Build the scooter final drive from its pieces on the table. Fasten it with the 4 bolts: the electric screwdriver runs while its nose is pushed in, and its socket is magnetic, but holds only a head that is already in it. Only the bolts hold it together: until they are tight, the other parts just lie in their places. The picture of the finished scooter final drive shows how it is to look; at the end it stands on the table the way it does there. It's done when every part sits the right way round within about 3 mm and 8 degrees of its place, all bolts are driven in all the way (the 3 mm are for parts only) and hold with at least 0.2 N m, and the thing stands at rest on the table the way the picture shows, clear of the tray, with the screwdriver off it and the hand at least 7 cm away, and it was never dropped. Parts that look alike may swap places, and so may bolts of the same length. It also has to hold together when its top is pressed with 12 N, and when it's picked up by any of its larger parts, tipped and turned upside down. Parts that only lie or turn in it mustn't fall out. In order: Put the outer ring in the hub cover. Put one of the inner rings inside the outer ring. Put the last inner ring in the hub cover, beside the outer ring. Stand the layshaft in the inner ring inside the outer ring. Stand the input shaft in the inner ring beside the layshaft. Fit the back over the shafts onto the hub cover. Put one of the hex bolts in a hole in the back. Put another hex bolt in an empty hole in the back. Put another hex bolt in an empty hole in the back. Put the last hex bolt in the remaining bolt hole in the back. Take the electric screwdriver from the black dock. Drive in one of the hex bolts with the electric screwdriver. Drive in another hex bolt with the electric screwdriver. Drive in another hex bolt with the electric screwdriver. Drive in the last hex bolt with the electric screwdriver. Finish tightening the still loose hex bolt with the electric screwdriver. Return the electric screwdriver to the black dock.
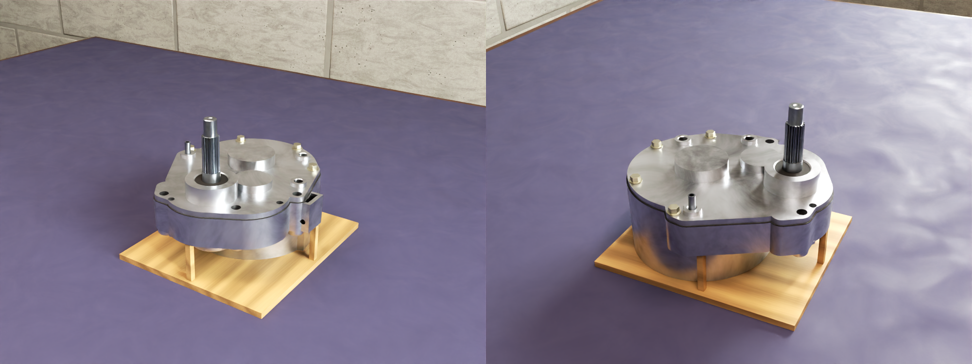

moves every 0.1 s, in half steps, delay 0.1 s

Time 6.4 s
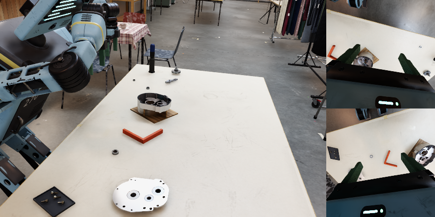C526 R438596524500600500519500598110e434576455 L438606623500600500519500598110e374561665

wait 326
R500502500500500500460
R506514492500504500460e496498484
R512530483500508500460e492494467
R520552471500512500460e486488450
R526568463500516500462e480484439
R529580458500520500500e478486439
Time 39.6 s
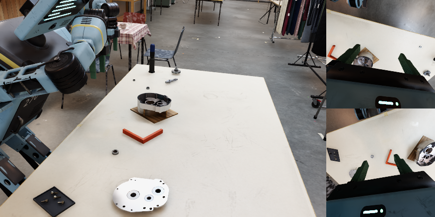C526 R443607519500600500528500596061e431574446 L438606623500600500519500598110e374561665

R529582456500522500500e484506446
R528584454502522500500
R528588452500522500500
R528586452500522500500
R530584454500522500500e491542461
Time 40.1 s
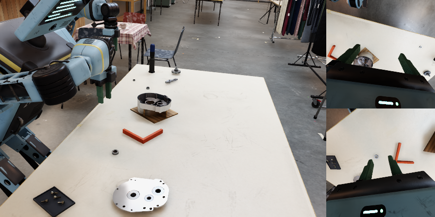C526 R450628508500600500545500589043e428582433 L438606623500600500519500598110e374561665

R530584454500520500500 Le500496502
R530584452500520500500e490558465
R529584456500520498500
R526588461500518500500
R520572473500514500500
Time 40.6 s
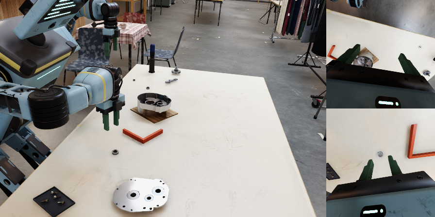C526 R458652495500600500561500579043e426596425 L438606623500600500519500598110e374561666

R510564483500508500500
R504550493
R501538498
R500520500
hold
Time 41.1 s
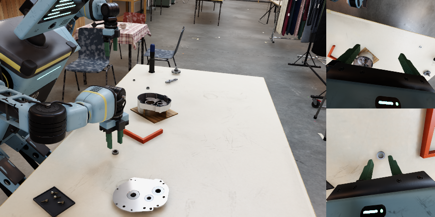C526 R460666492500600500565500576043e425603424 L438606623500600500519500598110e374561666

hold
R500500500
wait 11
R500508500
R502520501
R502526500
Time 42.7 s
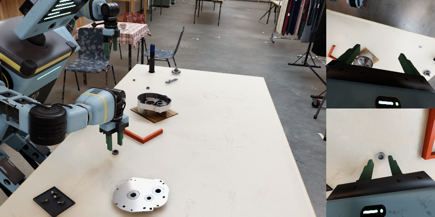C526 R460669492500600500565500576043e425604424 L438606623500600500519500598110e374561666

R500522500e502504500
R500518500500502500500
R500512500
R502508500
hold
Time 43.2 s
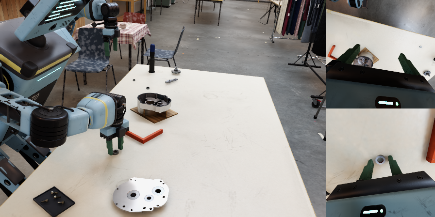C526 R460673492500600500566500575043e426606424 L438606623500600500519500598110e374561665

R500500500
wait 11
R500500500500500500460
R500500500500500500460
R500500500500500500460
R500500500500500500471
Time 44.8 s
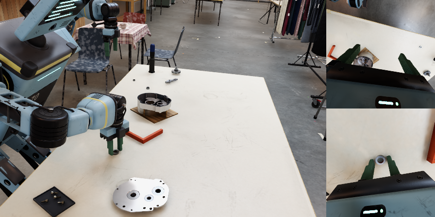C526 R460673492500600500566500575027e426606424 L438606623500600500519500598110e374561665

hold
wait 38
R500490500
R500470502
R500454502
R500450502
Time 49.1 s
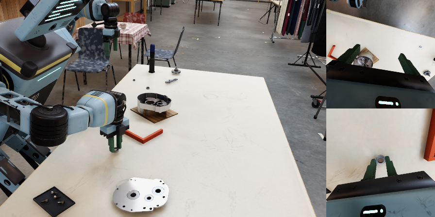C526 R460667492500600500566500575027e426603424 L438606623500600500519500598110e374561665

R500460500
R500480500
hold
hold
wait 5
B500502500
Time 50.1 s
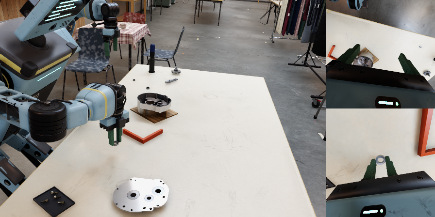C526 R460662492500600500566500575027e426601424 L438606623500600500519500598110e374561665

B500505500
B500509500
B500513500
B500517500
B500521500
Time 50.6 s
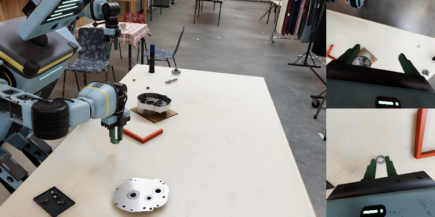C526 R461662498500600500566500575027e427601429 L439606628500600500519500598110e375561671

B500524500
B500527500
B500530500
B500532500
B500534500
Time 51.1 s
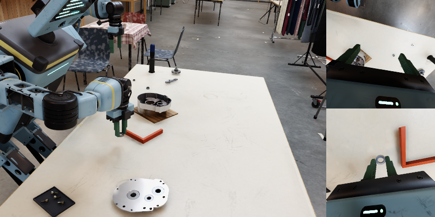C526 R465662514500600500566500575027e430601444 L442606645500600500519500598110e378561686

B500536499
B500537499
B500538500
B500538500
B500538500
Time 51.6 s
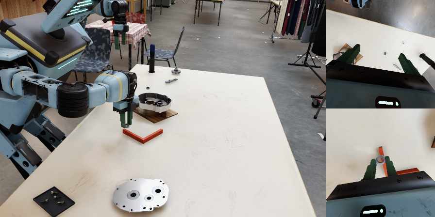C526 R469662534500600500566500575027e433601464 L446606665500600500519500598110e382561706

B500537500
B500536500
B500535500
B500533500
B500530500
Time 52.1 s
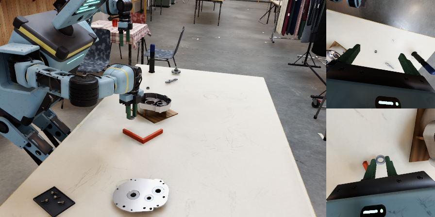C526 R472662553500600500566500575027e437601483 L450606684500600500519500598110e386561725

B500527500
B500525500
B500521500
B500518500
B500514500
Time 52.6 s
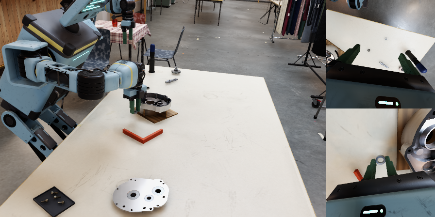C526 R475662564500600500566500575027e440601496 L452606695500600500519500598110e388561737

B500510500
B500505500
hold
hold
hold
